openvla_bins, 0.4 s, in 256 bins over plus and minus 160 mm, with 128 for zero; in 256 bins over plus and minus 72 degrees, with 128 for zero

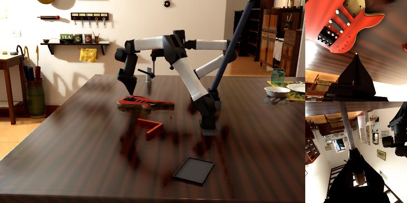R 2 -279 1859, -95 16 -27, 31 30 -90, 27. L -109 -44 1603, -26 95 19, 19 24 -95, 2. Camera 1262, 1 -96 -28

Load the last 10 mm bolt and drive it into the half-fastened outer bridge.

128 128 128 128 128 128 58 144 117 125 105 180 149 1
